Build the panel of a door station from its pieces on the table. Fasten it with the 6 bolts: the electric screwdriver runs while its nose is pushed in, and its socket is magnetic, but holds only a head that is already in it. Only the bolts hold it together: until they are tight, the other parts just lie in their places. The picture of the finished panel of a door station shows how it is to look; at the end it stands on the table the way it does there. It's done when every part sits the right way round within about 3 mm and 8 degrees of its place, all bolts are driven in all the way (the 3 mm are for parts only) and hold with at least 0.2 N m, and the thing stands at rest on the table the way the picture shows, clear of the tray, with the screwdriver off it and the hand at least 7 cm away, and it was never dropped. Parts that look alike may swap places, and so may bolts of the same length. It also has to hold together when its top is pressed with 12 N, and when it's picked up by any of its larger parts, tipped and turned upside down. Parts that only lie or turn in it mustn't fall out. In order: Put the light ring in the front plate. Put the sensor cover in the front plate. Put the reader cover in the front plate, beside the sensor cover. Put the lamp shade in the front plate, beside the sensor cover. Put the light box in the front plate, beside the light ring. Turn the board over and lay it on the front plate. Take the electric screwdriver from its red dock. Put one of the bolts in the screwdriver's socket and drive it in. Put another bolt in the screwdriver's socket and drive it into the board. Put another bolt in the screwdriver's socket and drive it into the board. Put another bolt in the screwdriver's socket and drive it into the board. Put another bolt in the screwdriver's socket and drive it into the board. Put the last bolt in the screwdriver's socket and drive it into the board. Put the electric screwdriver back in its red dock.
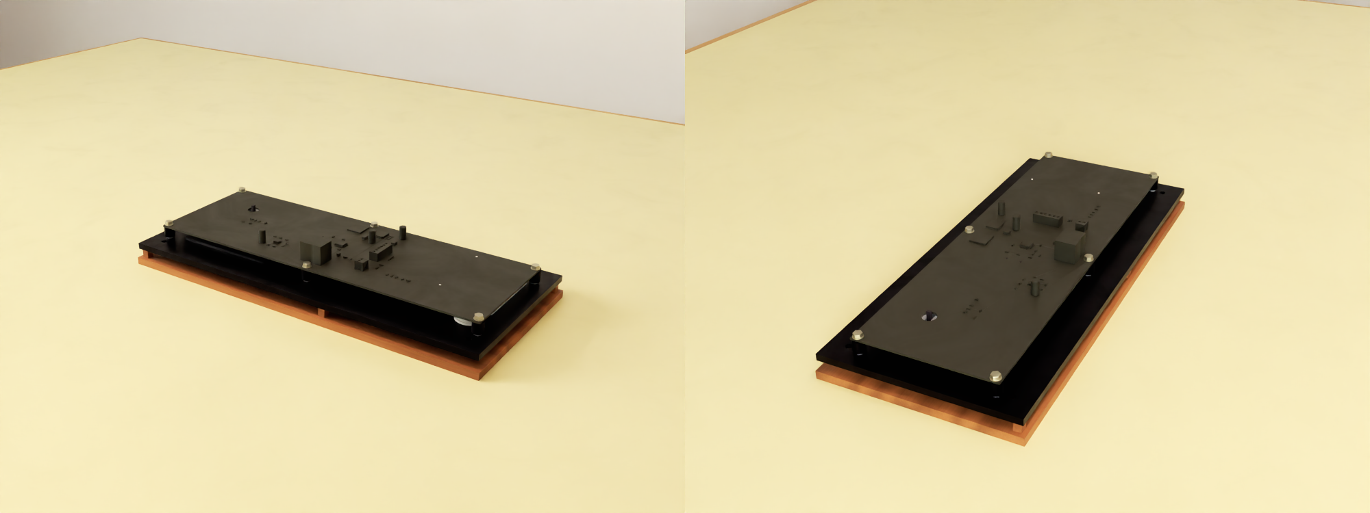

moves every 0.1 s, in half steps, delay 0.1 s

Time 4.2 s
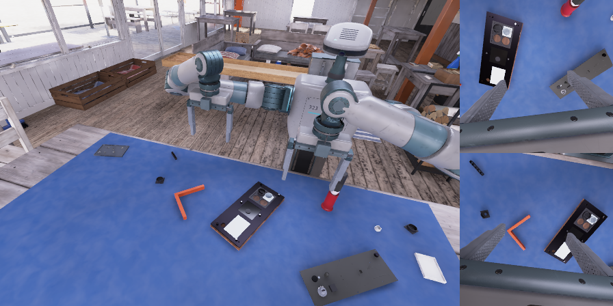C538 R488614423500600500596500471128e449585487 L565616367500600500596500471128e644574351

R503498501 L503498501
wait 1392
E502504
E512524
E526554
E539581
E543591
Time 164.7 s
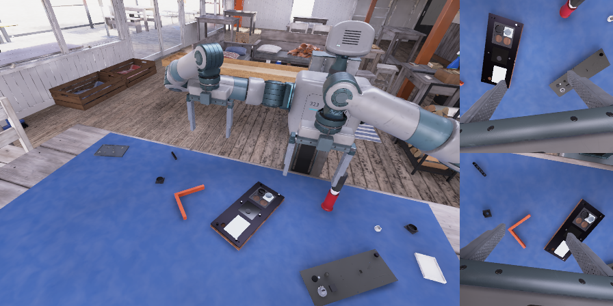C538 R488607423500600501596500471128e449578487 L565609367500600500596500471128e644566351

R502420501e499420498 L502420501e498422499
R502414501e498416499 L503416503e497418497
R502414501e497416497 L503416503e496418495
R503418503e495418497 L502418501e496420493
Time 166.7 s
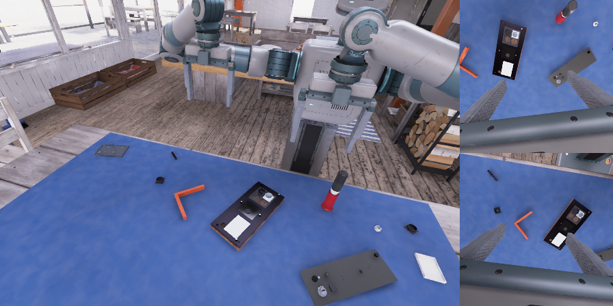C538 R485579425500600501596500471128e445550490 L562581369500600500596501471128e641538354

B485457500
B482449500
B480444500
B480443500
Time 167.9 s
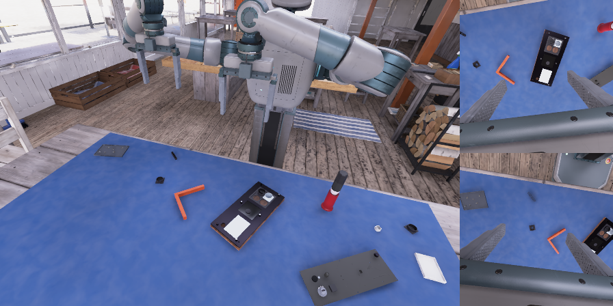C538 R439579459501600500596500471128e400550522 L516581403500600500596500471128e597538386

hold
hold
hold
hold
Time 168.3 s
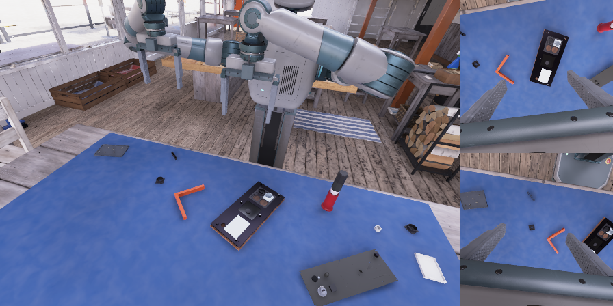C538 R440579458500600501596500471128e400550522 L517581402500600500596500471128e596538386

hold
hold
hold
hold
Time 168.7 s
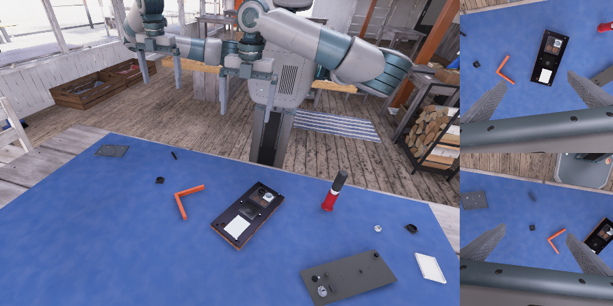C538 R440579458500600501596500471128e400550522 L517581402500600500596500471128e596538386

hold
hold
hold
hold
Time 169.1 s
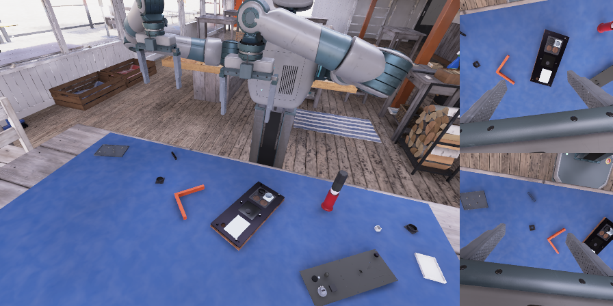C538 R440579458500600500596500471128e400550522 L517581403500600500596500471128e596538386

hold
hold
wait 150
R502500501500500500460 L504500501500500500460
R501518496500502500460 L516506499500496500460e516492499
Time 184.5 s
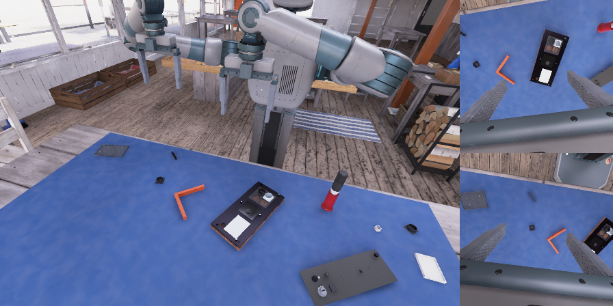C538 R440579458500600500596500471110e400550522 L517581403500600500596500471110e596538386

R498540486500506500460 L532516496500492500460e539480497
R493568477500512500467 L558532491500484500460e570468495
R490590467500516500500 L581546484500478500473
R487608464498518501500 L597556481500474500500e602508485
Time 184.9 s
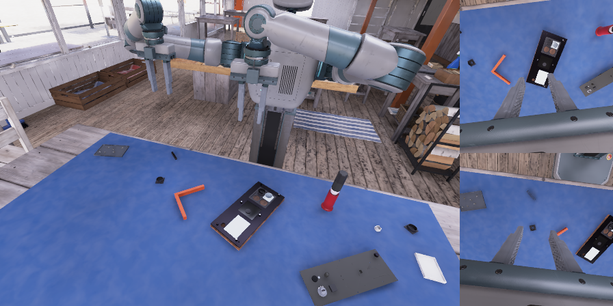C538 R438589455501600501594500465055e400553523 L524586401500600499598500479043e606534386

R486616460498518501500 L604560478501472502500
R485618459499518502500 L606562478501470502500
R485620457499518502500 L607562480502470499500
R485620457498518501500 L606562478502470499500
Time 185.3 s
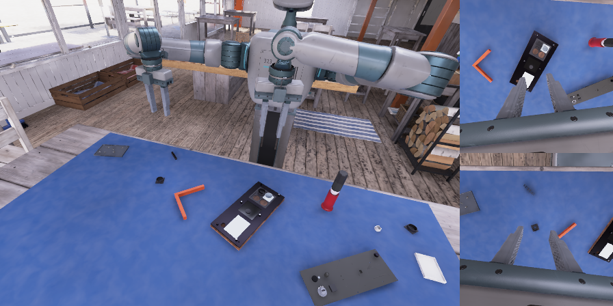C538 R435610447500600501589500455055e400559522 L542597397499600499600501496043e626540383

R485620457498518501500e500528479 L606564478501470498500
R483618457498518501500 L606564478499470498500
R483616459498518501500 L609564479500470500500
R483618459498518501500 L608562477500470500500
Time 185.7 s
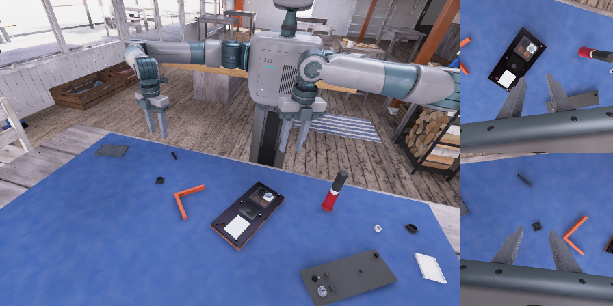C538 R432631440501600501584500446055e400565518 L560608393500600500599500514043e644547384

R485620459498520501500 L610562477500470500500e609540527
R485620457499520502500 L608562477500470500500
R483620457499518502500e509538453 L608564477500470500500
R484612461496516501500 L609564479500470500500
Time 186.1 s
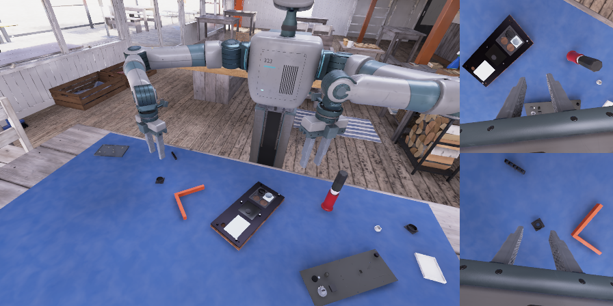C538 R429652432500600502577501437055e401572511 L579619388499600500595501532043e664554390

R486604469496514501500 L609562479499470498500e596550546
R492592480498510501500e508536466 L609564481499470498500
R496578487498506501500 L607560480499468498500
R497554490 L606560478500468500500
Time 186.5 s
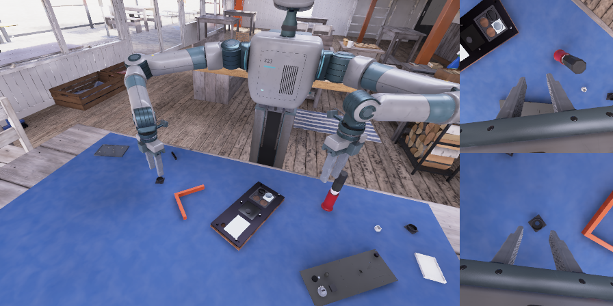C538 R427669428501600501573500432055e402578505 L597631384500600500587500549043e681562398

R499540498 L607562480500470500500
R501522502 L609562479500470500500
L606562478500470500500
L606562476498470499500
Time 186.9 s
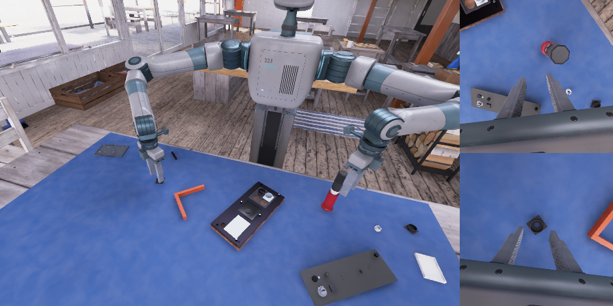C538 R427674428500600501573500431055e402579504 L615642380500600500577500564043e695567410

L606562476498470499500
L606564476499470498500
L604564478500470500500
L606564478498470501500
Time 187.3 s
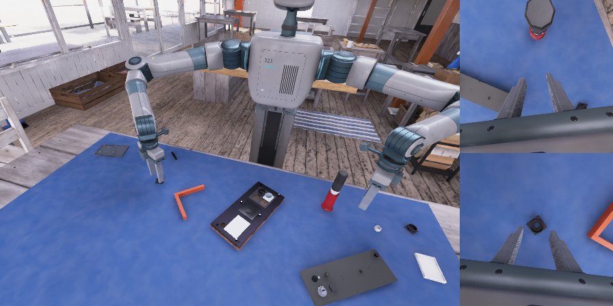C538 R427674428500600500573500431055e402579504 L633653376500600500564500577043e704570420

L604562478498470501500
L597562481498472499500
L581562486499476498500
R500500500 L557562489499484498500
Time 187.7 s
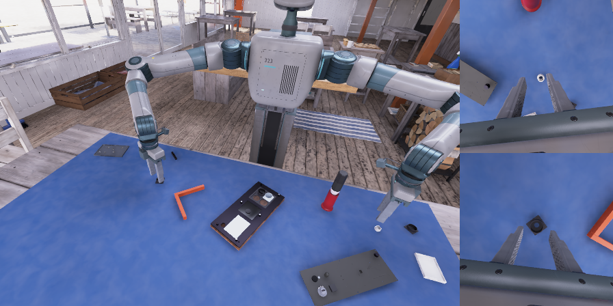C538 R427674428500600500573500431055e402579504 L650664372500600500551500586043e710572428

L536560493500490500500e498508499
L518550497
L508536500
L502520501
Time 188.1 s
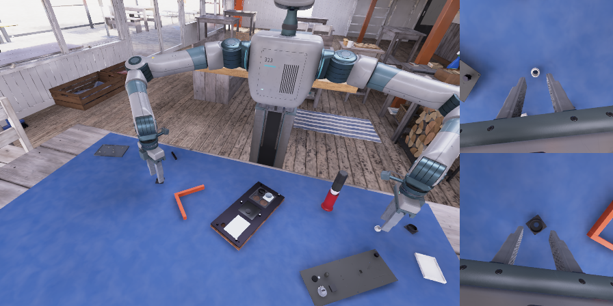C538 R427675427500600500573500431055e403579504 L655674371500600500547500588043e709573427

hold
hold
hold
hold
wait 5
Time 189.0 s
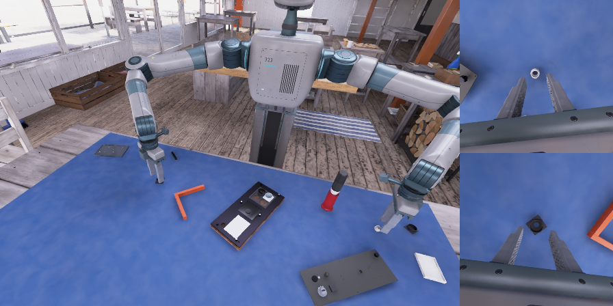C538 R427675427500600500573500431055e403579504 L655675371500600500547500588043e709573427

R501498502
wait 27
L499500502500500500490
L495502504
L493506504
L491508505500498500500
L491508505
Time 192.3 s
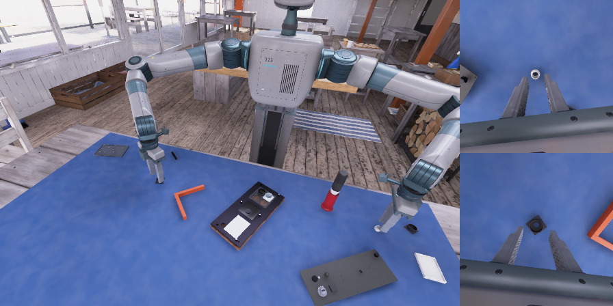C538 R427675427500600500573500431055e403579504 L654676371500600500547500588033e709574427

L493510504
L495510504
L499512502
L499512502
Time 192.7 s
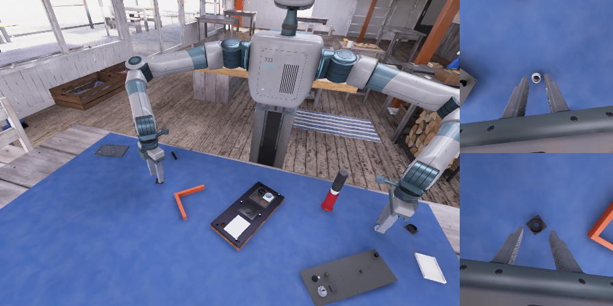C538 R427675427500600500573500431055e403579504 L653677372500600500546500589033e708575426

L501512502
L501510502
hold
hold
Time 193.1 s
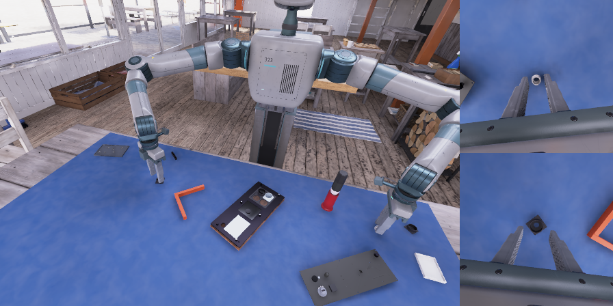C538 R427675427500600500573500431055e403579504 L653680372500600500546500589033e708576425

hold
L499498502498500501467
hold
hold
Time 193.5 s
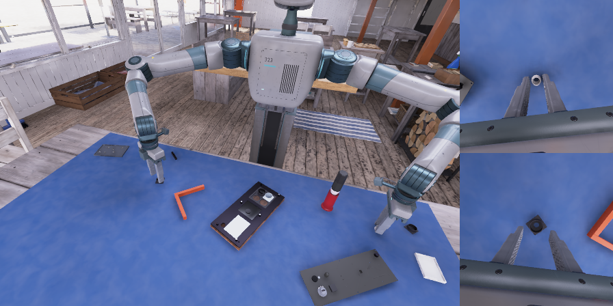C538 R427675427500600500573500431055e403579504 L653680372500600500546500589018e708575426

L501498502
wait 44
L501496502
L501478502
L501454502
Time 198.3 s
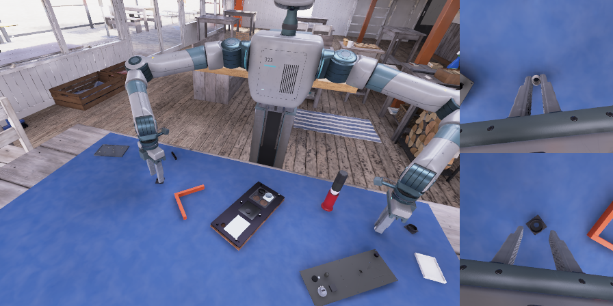C538 R427675427500600500573500431055e403579504 L653680372500600500546500589017e708575426

L496422501
L488398502502498499500
L460398500502496499500
L427418499502492499500
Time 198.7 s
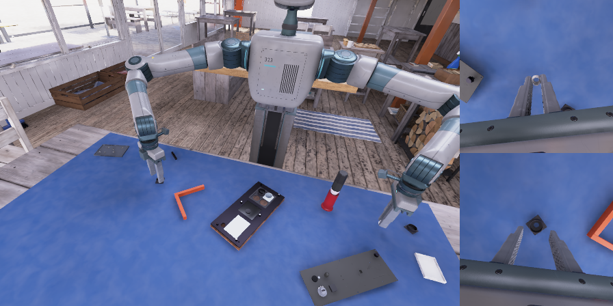C538 R427674428500600500573500431055e403579504 L652666372500600499545501589017e710571428

L396450501500490500500
L379476500499490498500e437508423
L373494501500490500500
L371502502500488500500
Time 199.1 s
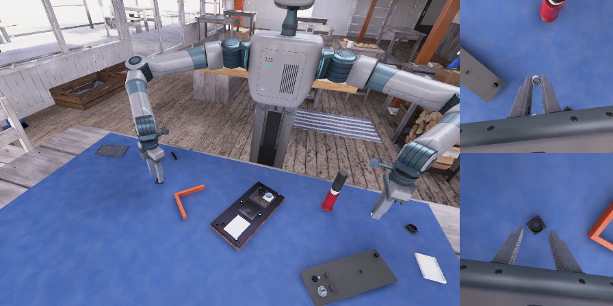C538 R427675427500600500573500431055e403579504 L634658371501600500540500592017e701572416

L371506502500488500500
L369504503500488500500e406520420
L368504501499488502500
L370504500499488502500
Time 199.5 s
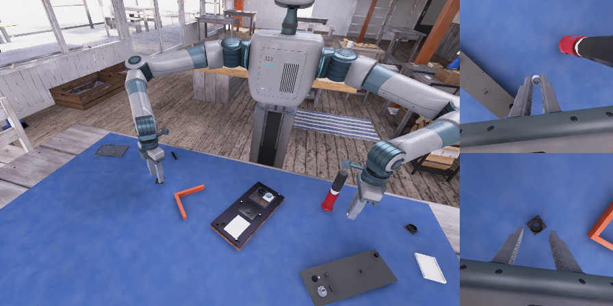C538 R427675427500600500573500431055e403579504 L611659371501600500534500594017e685576403

L372504499499488502500
L372504499500488500500
L370504500500488500500
L370504498498488501500e377516448
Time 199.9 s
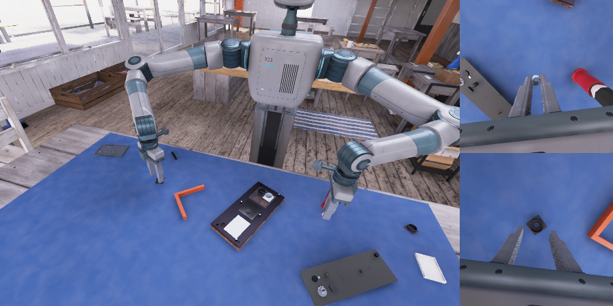C538 R427675427500600500573500431055e403579504 L589660371500600500527500596017e667580392

L370506500498488501500
L370504500498488501500
L371504502499488502500
L370504500499488502500
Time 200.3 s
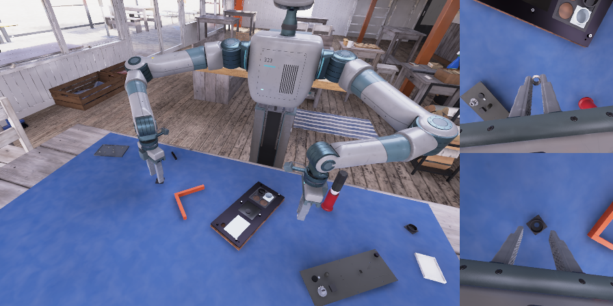C538 R427675428500600500573500431055e403579504 L566661371501600500519500598017e646582385

L370504500499488502500
L370502500498488501500
L370500500498488501500
L371500502498488501500
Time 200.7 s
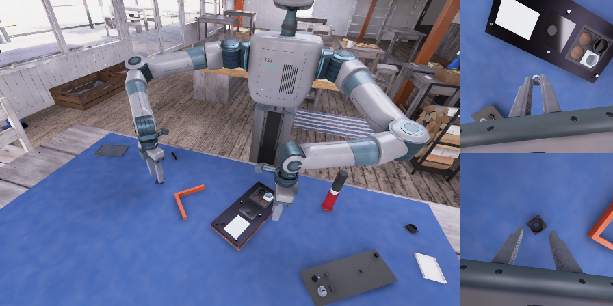C538 R427675428500600500573500431055e403579504 L543662370501600500512500599017e624585383

L371502502499488502500
L371504502499488502500
L375506501499488502500
L379506500498488501500
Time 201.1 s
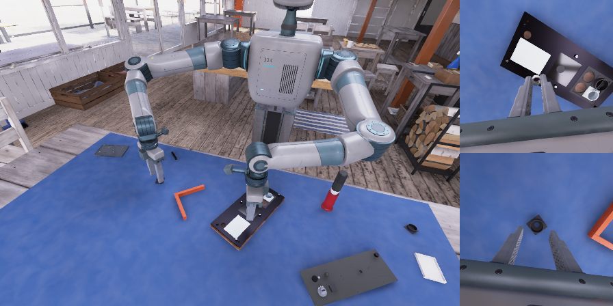C538 R427675428500600500573500431055e403579504 L521663371501600500505500600017e601586385

L401518499498490501500
L429534499
L462542499497496503500
L485538500
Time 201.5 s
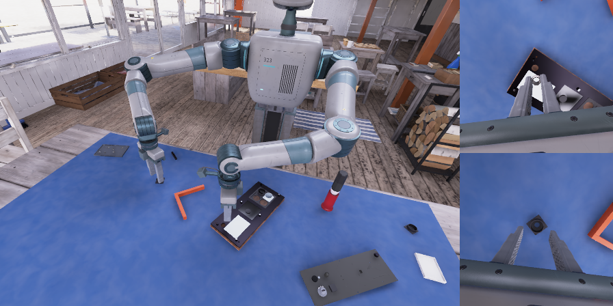C538 R427675428500600500573500431055e403579504 L504667370501600500499500600017e585588391

L498524501
hold
L502500501500500500500
hold
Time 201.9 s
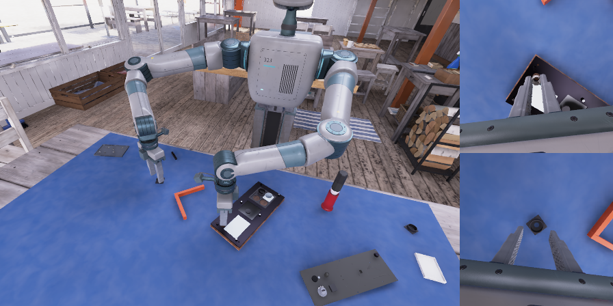C538 R427675427500600500573500431055e403579504 L503672370500600499498501600017e584590391

L502498501
hold
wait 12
L502498501499500498500
L502502501500500494500
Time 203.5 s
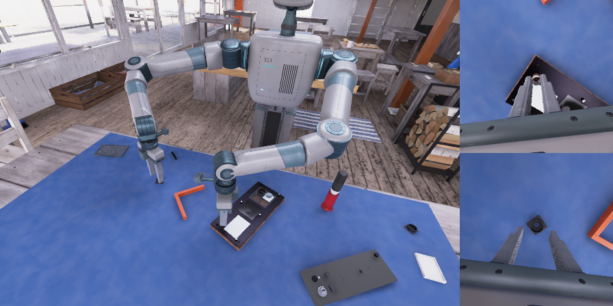C538 R427675428500600500573500431055e403579504 L503672370500600500498500600017e584590391

L503506503501500489500
L503508503500500485500
L502510501499500482500
L502508501499500477500
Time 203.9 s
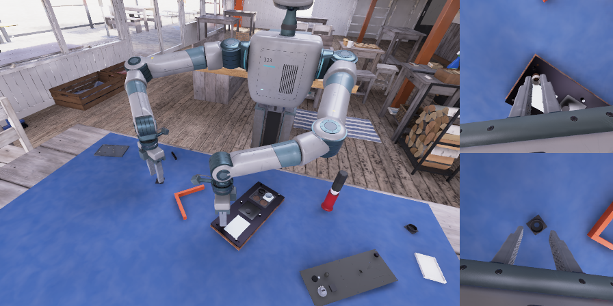C538 R427675428500600500573500431055e403579504 L503673370507600500498500600017e578590394

L502506501499500477500
L503504503
L502502501
L502502501
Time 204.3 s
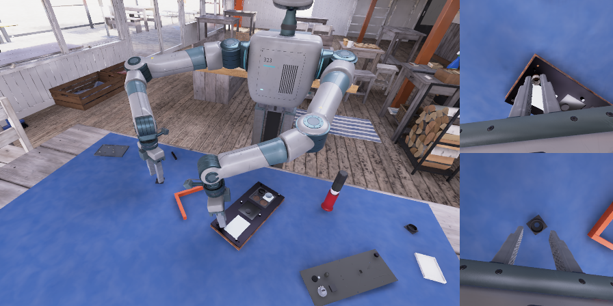C538 R427675428500600500573500431055e403579504 L503675371518598500498500600017e569590398

L502502501
L501502502
L499500502501500502500
L499500502501500510500
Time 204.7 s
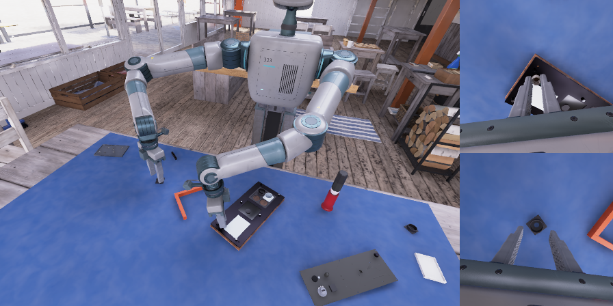C538 R427675427500600500573500431055e403579504 L503675370518598500498500600017e569590399

L501500504499500517500
L503500503499500523500
L505500503501500523500
L505500503501500518500
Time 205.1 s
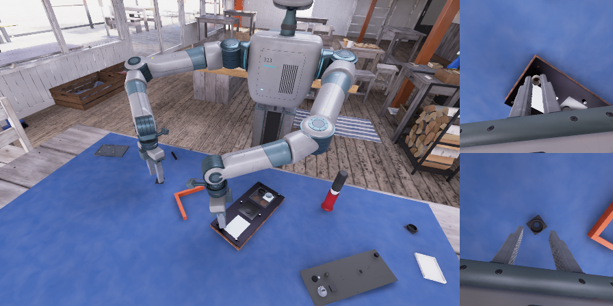C538 R427675427500600500573500431055e403579504 L503676370509600499499501600017e578591394

L503498503502500514500
L503498503500500508500
hold
hold
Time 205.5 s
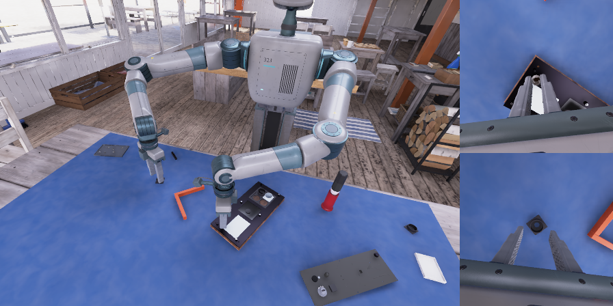C538 R427675428500600500573500431055e403579504 L503676370501600500498500600017e583592392

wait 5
L502500501
L502502501
hold
hold
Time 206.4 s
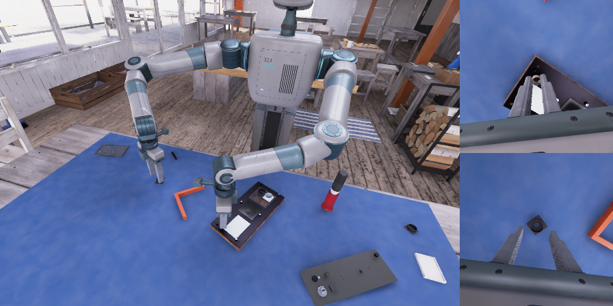C538 R427675428500600500573500431055e403579504 L503676370501600500498500600017e583592392

hold
hold
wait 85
R502498501501500502490
R503502503
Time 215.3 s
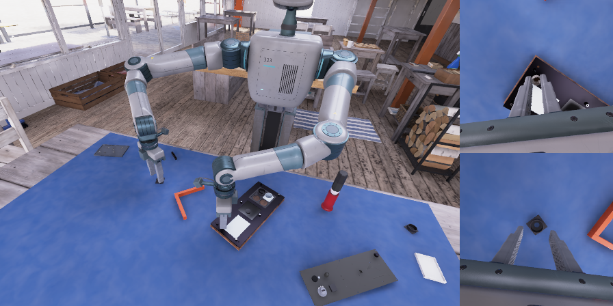C538 R427675428500600500573500431045e403579504 L503676370501600500498500600017e583592392

R505504503500500500500
R506508505
R506508505
R504510505
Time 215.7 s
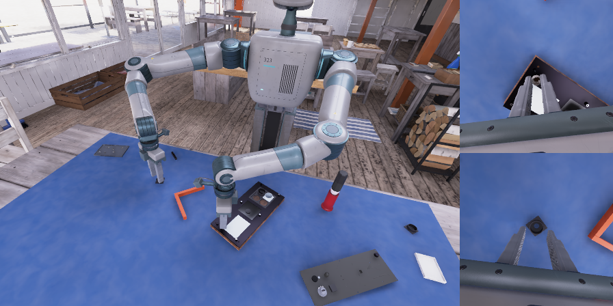C538 R427676428500600500573500431045e403580504 L503676370501600500498500600017e583592392

R503510503
R503510503
R502508501
R502508501
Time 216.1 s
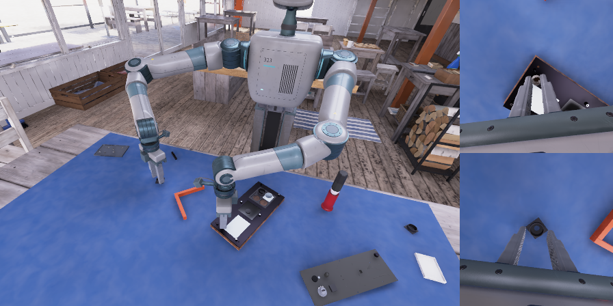C538 R428678428500600501573500431045e403581504 L503676370501600500498500600017e583592392

R502508501
hold
hold
hold
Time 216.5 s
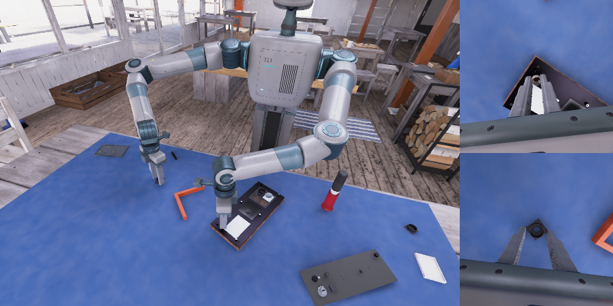C538 R428680428500600500573500431045e403581504 L503676370501600500498500600017e583592392

R502498501500500500460
R502498501500500500460
R502498501500500500460
R502498501500500500490
R502498501500500500490
R502498501500500500490
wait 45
R502490501 L502498501500500500514
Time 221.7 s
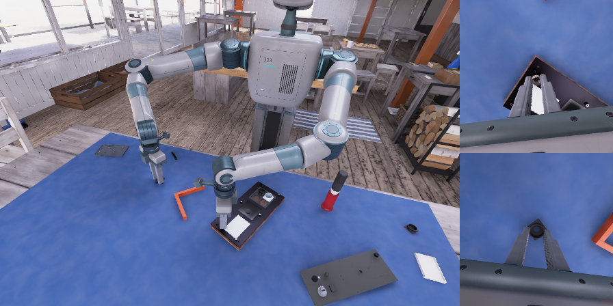C538 R428680428500600501573500431030e403581504 L503676370501600500498500600017e583592392

R504470501 L502498501500500500507
R512448498500502500500
R539434492500508500500
R571436487500514500500 L503490503
